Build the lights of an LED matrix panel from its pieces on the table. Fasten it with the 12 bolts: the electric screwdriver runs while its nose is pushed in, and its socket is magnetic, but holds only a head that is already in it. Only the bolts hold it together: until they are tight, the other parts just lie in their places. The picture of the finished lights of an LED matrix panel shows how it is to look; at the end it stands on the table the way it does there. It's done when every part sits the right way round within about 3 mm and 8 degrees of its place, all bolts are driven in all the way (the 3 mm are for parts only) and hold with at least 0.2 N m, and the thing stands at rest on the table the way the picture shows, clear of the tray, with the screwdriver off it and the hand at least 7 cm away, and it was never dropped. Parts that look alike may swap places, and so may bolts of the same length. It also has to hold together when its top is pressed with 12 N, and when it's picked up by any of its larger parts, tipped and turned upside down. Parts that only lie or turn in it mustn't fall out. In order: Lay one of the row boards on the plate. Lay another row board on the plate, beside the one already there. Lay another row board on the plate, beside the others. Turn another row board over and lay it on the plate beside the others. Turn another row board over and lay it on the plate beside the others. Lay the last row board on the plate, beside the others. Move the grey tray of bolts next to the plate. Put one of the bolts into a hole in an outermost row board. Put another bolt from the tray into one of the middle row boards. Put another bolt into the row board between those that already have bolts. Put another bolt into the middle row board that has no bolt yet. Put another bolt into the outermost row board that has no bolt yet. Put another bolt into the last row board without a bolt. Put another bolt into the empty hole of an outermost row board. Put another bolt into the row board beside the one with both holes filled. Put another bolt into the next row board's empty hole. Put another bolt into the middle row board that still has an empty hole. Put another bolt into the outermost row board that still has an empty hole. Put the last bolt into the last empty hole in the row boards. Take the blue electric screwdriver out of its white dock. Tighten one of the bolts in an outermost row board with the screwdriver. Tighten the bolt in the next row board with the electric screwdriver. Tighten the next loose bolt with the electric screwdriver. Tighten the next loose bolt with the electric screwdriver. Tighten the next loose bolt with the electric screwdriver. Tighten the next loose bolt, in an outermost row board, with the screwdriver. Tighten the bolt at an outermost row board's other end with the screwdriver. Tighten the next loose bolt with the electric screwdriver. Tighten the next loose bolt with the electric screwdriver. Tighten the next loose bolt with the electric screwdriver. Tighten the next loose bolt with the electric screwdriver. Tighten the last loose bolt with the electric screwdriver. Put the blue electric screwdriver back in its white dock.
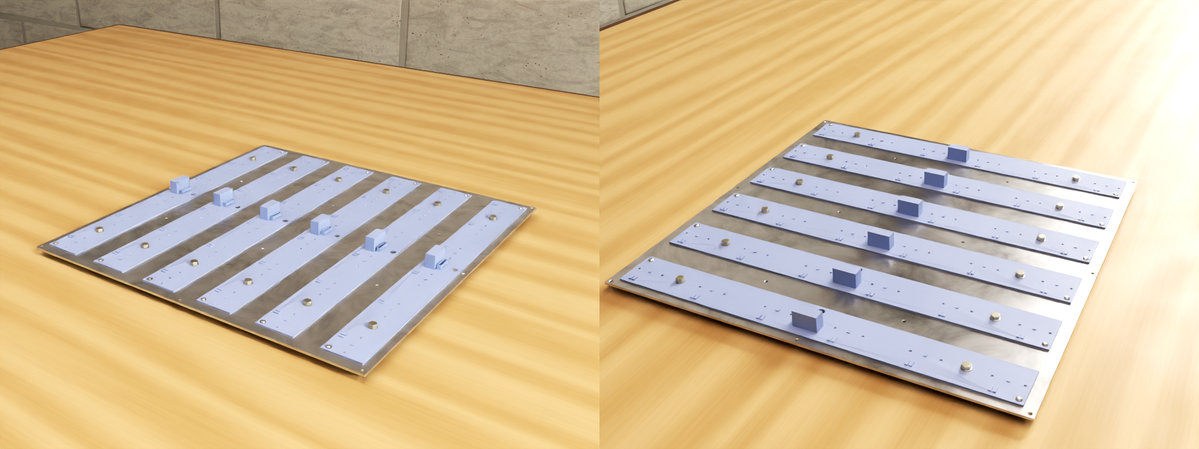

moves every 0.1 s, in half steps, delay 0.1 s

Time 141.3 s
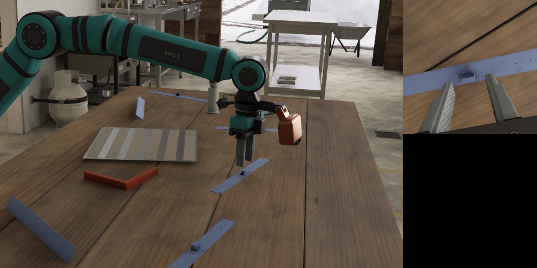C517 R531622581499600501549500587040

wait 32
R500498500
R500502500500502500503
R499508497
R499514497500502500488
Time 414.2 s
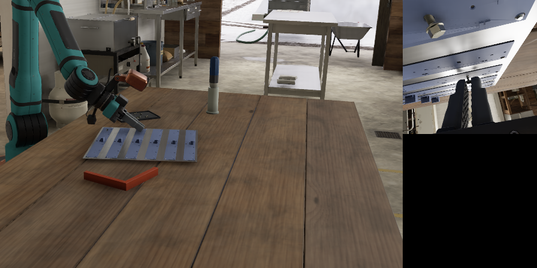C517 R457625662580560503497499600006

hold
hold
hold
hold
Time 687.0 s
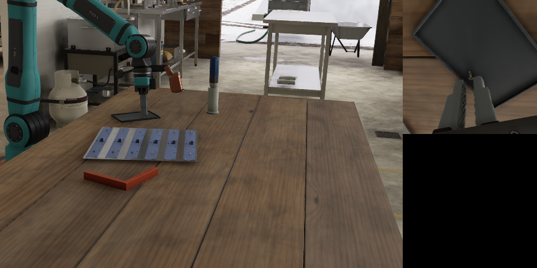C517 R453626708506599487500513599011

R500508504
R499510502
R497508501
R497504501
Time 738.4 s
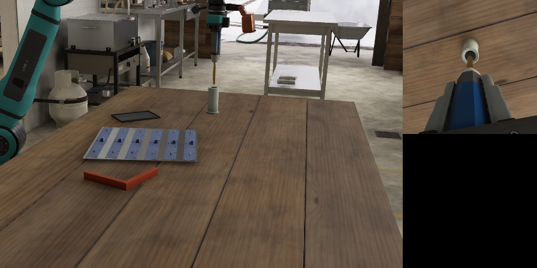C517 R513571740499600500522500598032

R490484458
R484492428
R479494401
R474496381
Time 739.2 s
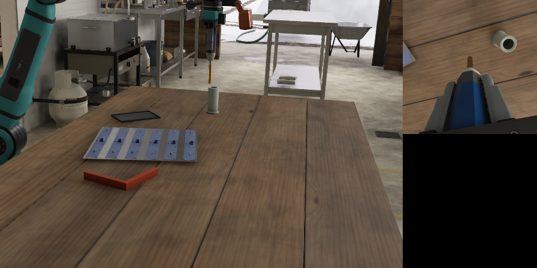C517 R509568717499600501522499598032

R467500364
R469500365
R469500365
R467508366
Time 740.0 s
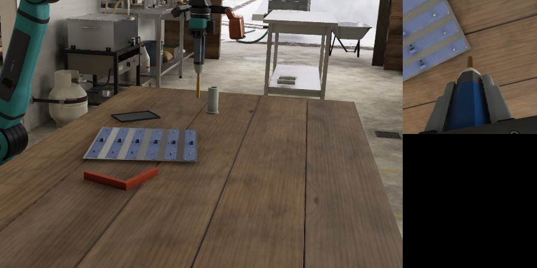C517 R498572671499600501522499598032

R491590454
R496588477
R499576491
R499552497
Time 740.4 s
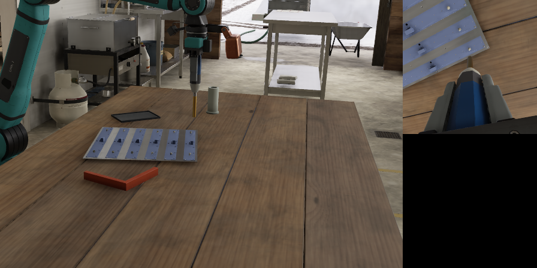C517 R497586661499600501522500598032

R499528502
R499510502
hold
hold
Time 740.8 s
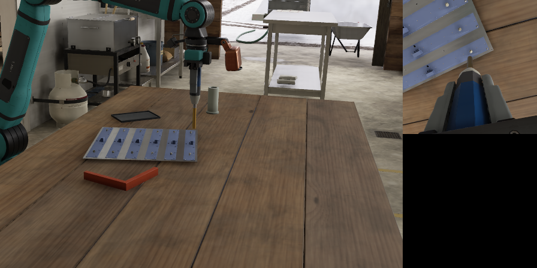C517 R497593661499600500522500598032

hold
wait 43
R498494506497500501500
R499496515492500504500
R500496523487500506500
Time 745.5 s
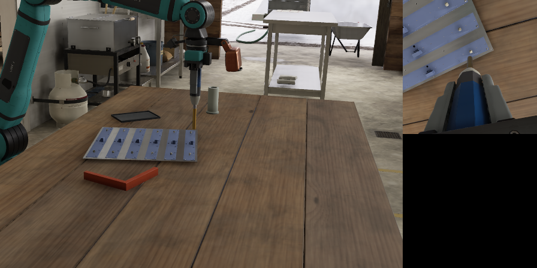C517 R497594661499600500522500598031

R498500527485500507500
R500502530482500508500
R500504530482500508500
R500504528484500509500
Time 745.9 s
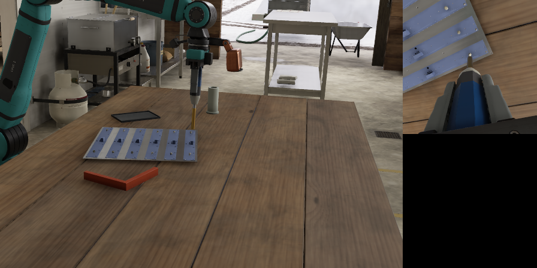C517 R497594665495599491522510597031

R499504519489500507500
R498506510
R499504504
R497504501
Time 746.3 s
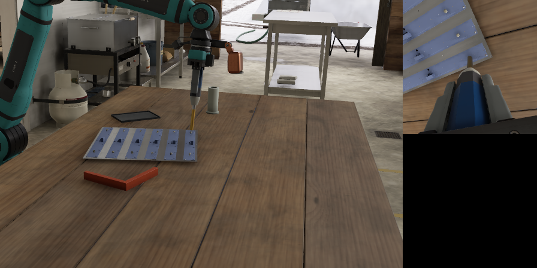C517 R497596668491599486521516596031

hold
R496498499
R494496498
R495496496
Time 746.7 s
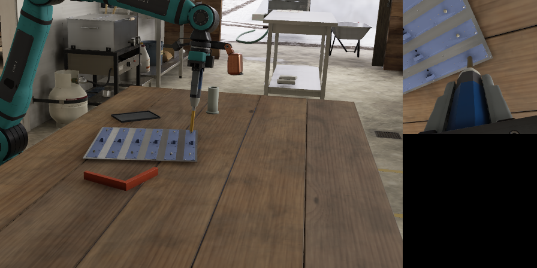C517 R497597668491599485521516596031

R495496496
hold
R497496497
R495496496
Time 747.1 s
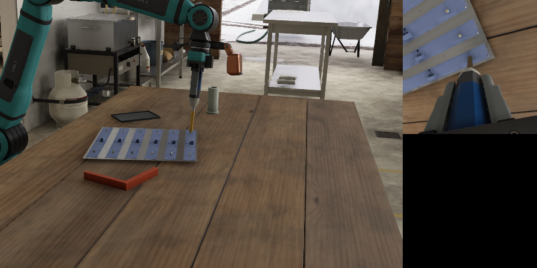C517 R497597667491599485521516596031

R492496493505500498500
R489496489510500495500
R488496485514500492500
R489496483516500491500
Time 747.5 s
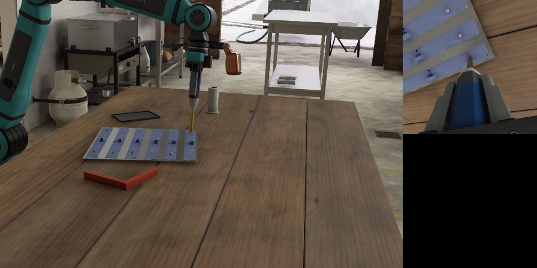C517 R496597665494599489521512597031

R489496483518500492500
R490496486515500493500
R493496491510500495500
hold
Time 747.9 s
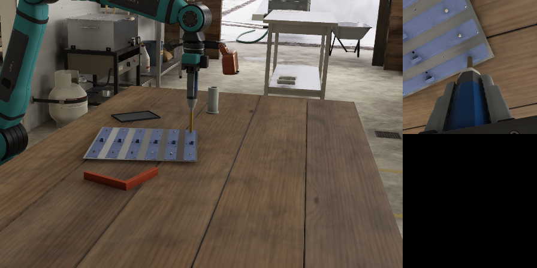C517 R495596663499600499522501598031

R498496499
hold
hold
hold
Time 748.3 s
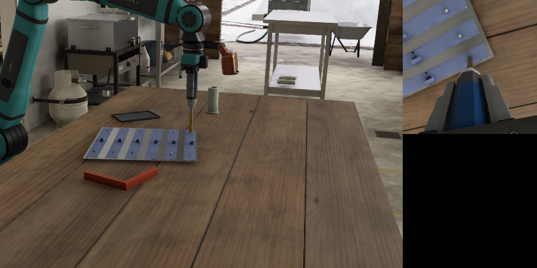C517 R495596662499600500522500598031

hold
hold
hold
hold
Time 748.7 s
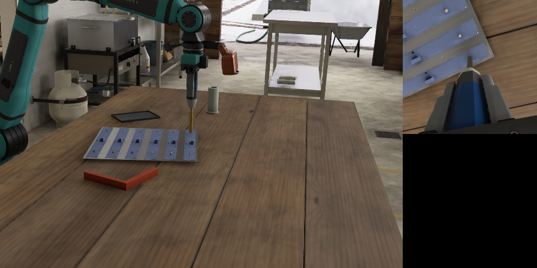C517 R495596662499600500522500598031

hold
hold
hold
R497500501
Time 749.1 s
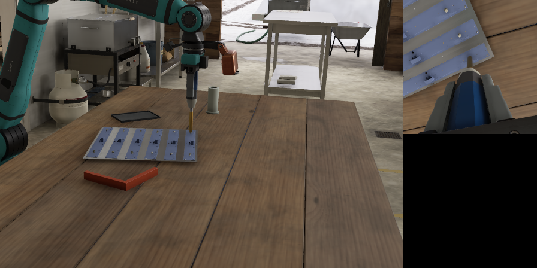C517 R495596662499600500522500598031

R497502501
R497504501
R497506501
R497504503
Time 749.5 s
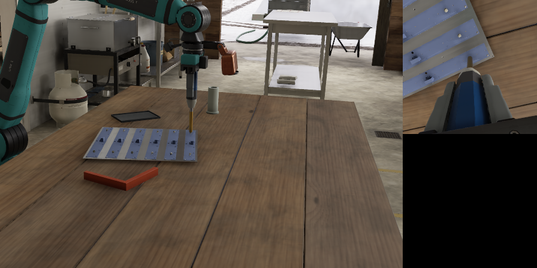C517 R494597662499600500522500598031

hold
R497502503
R499502502
R500502500
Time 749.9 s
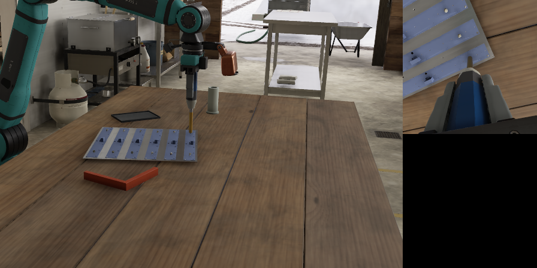C517 R494597662499600500522500598031

R500500500
R498500499
R496498500
R496496500
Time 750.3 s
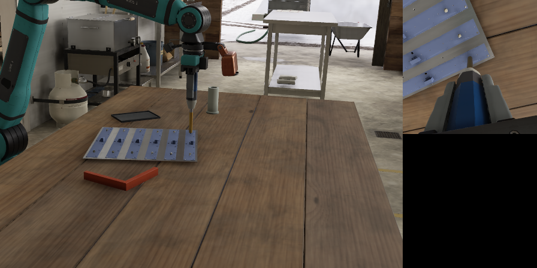C517 R494597662499600501522500598031

R497494501
R497494501
R497492501
hold
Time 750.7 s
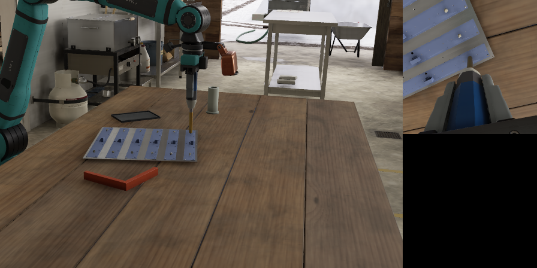C517 R494597662499600501522499598031

hold
hold
hold
hold
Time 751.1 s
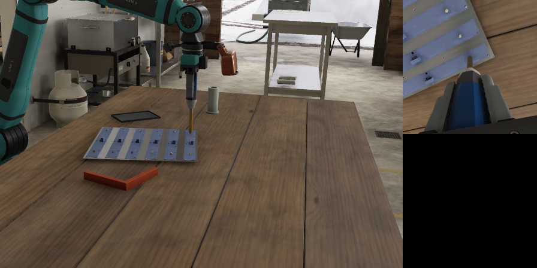C517 R494597662499600501522500598031

hold
hold
hold
hold
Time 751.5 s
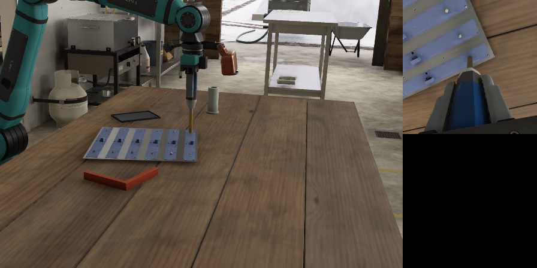C517 R494597662499600501522500598031

hold
hold
hold
hold
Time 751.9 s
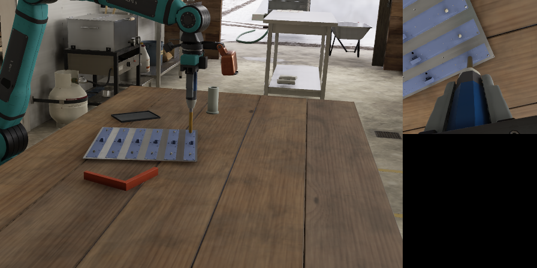C517 R494597662499600501522500598031

hold
hold
hold
hold
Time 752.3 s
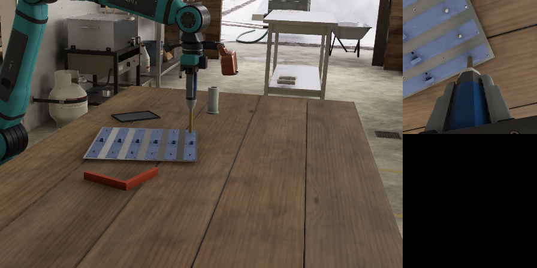C517 R494597662499600500522500598031

hold
hold
hold
hold
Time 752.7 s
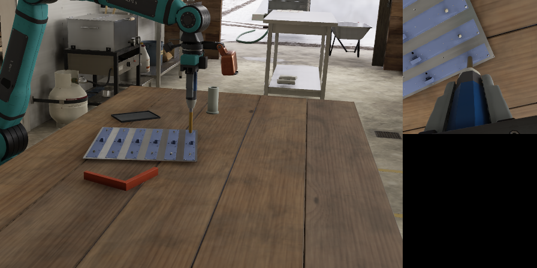C517 R494597662499600500522500598031

hold
hold
hold
hold
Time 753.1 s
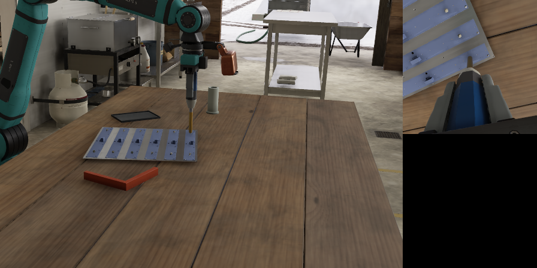C517 R494597662499600500522500598031

hold
hold
hold
hold
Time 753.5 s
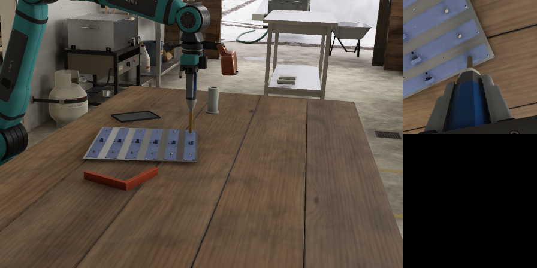C517 R494597662499600500522500598031

hold
hold
hold
hold
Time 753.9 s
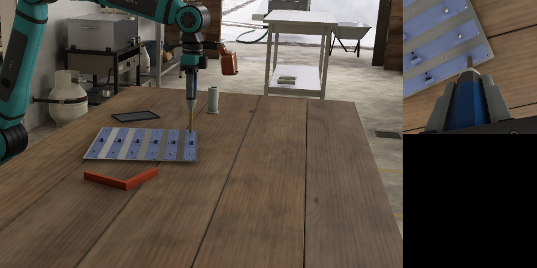C517 R494597662499600500522500598031

hold
hold
hold
hold
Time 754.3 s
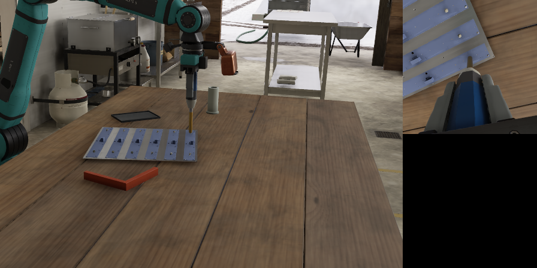C517 R494597662499600500522500598031

hold
hold
hold
hold
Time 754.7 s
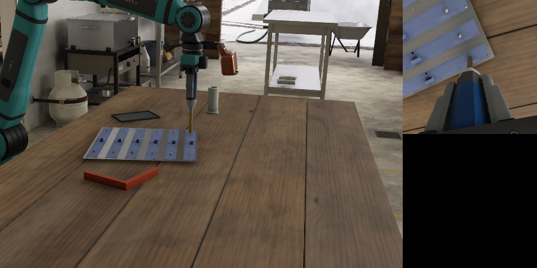C517 R494597662499600500522500598031

hold
hold
hold
hold
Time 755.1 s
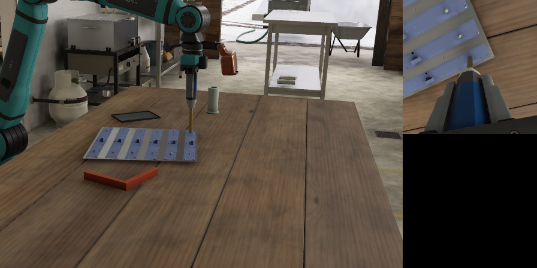C517 R494597662499600500522500598031

hold
hold
R499494502
R499496502
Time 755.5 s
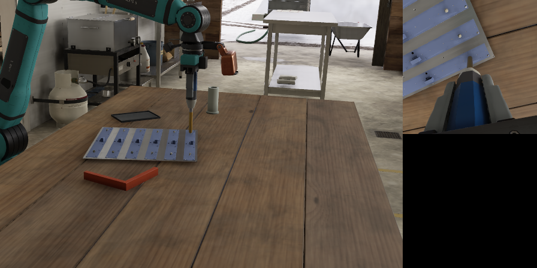C517 R494597662499600500522500598031

R499498502
R497500501
R497500501
R497502503
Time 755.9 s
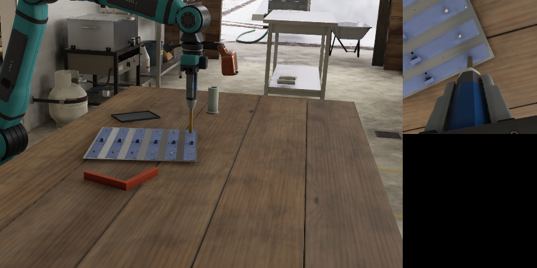C517 R494597662499600501522500598031

R499502504
hold
R499502504
R499504502
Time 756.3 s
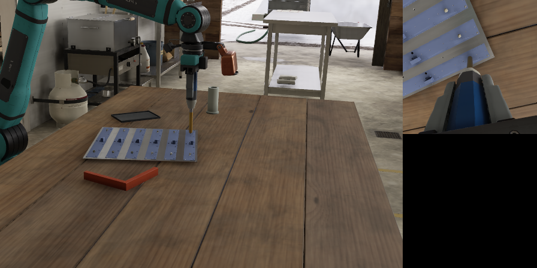C517 R494597662499600500522500598031

hold
R499506502
hold
R497504503
